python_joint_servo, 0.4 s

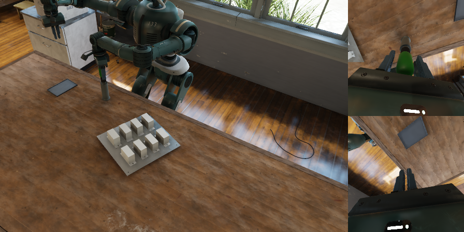R joints 91 74 -70 102 -85 110 -45, 409 -401 283, 0 0 -100, 96 -27 0, 7. L joints 96 3 -95 95 -85 85 67, 373 -74 172, 0 0 -100, -41 -91 0, 57. Torso joints 361. Base. Camera 1137 1023 1091, -58 -44 -68, -65 76 5
right.servo_j([1.588, 1.287, -1.221, 1.781, -1.480, 1.926, -0.794])
right.gripper.move(0.007)
left.servo_j([1.669, 0.052, -1.658, 1.650, -1.478, 1.480, 1.164])
left.gripper.move(0.057)
torso.move(0.361)
base.move(0.000, 0.000, 0.000)

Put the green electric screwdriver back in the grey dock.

right.servo_j([1.588, 1.288, -1.221, 1.782, -1.480, 1.925, -0.794])
right.gripper.move(0.009)
left.servo_j([1.676, 0.054, -1.650, 1.652, -1.471, 1.487, 1.164])
left.gripper.move(0.060)
